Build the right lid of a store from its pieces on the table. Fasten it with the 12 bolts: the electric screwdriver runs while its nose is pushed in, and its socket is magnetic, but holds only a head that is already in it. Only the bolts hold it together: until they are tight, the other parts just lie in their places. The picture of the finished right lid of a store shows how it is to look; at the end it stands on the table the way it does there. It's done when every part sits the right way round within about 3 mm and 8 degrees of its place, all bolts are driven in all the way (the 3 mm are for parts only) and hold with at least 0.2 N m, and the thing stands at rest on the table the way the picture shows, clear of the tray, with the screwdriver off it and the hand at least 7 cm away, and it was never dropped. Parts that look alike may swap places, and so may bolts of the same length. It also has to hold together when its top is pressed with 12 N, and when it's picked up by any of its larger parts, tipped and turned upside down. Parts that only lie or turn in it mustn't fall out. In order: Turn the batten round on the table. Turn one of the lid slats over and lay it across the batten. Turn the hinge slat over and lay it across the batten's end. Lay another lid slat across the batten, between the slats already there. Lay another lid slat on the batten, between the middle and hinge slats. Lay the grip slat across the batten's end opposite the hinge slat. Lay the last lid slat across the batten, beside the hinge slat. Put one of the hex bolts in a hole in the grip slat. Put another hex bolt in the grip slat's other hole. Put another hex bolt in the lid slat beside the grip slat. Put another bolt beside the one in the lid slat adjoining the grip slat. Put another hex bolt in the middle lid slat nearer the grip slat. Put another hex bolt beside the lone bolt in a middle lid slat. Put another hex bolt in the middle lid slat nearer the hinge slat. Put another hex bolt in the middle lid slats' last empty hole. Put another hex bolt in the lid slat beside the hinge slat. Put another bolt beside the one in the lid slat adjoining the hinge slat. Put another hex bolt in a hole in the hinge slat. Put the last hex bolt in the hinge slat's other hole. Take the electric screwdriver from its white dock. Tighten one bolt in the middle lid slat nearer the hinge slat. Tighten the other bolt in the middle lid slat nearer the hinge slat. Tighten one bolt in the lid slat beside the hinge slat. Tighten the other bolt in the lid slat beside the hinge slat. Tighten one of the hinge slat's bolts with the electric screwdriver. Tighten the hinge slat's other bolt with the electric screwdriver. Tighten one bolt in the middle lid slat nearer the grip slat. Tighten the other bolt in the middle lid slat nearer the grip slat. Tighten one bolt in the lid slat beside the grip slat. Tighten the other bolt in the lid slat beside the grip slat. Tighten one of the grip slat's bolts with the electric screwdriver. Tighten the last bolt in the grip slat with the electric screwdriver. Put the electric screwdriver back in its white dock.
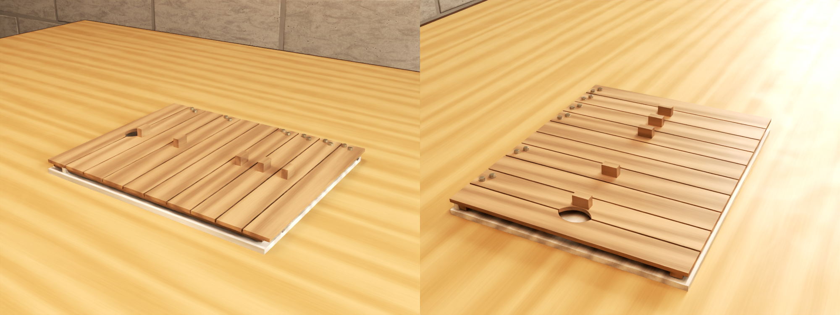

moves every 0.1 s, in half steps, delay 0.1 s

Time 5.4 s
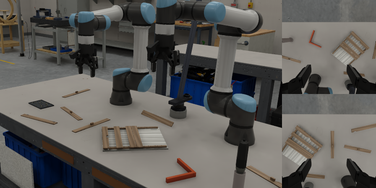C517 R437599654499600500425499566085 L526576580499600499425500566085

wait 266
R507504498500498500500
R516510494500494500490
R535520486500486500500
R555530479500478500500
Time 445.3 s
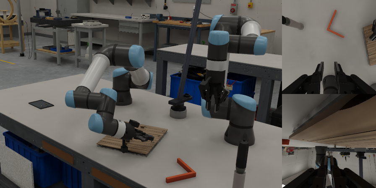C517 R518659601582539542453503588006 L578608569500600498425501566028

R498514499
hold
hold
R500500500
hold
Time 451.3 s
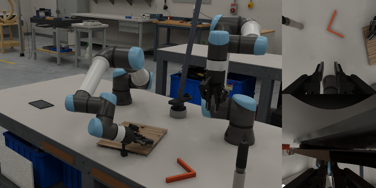C517 R518662600582540542454503589006 L578608569500600498425501566028

R500502500
hold
hold
hold
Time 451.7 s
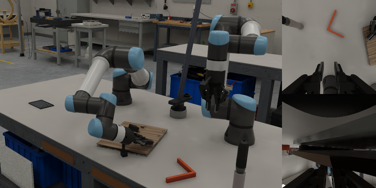C517 R518662600582540542454503589006 L578608569500600498425501566028

R502500499
R502502501
hold
hold
R499500502
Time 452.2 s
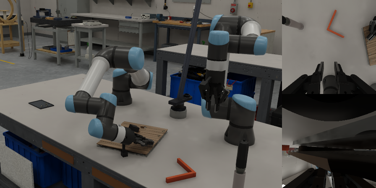C517 R518663601582539542454503589006 L578608569500600498425501566028

hold
R500502500
hold
hold
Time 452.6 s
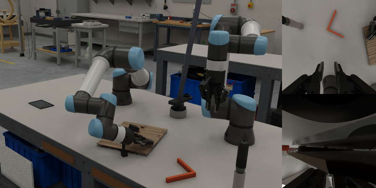C517 R518663601582540542454503589006 L578608569500600498425501566028

R498500499
hold
R500502500
R500502500
hold
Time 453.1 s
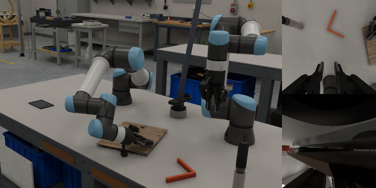C517 R518663601582539542454503589006 L578608569500600498425501566028

hold
hold
hold
hold
hold
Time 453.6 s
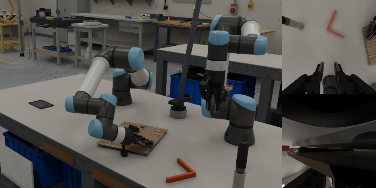C517 R518663601582540542454503589006 L578608569500600498425501566028

hold
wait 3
R500500500500500500514
R500500500500500500508
hold
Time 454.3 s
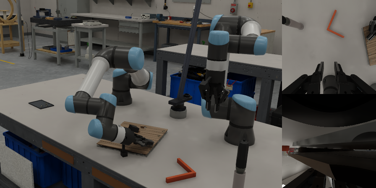C517 R518663601582540542454503589011 L578608569500600498425501566028

hold
R500498500
R500494500
R500482500
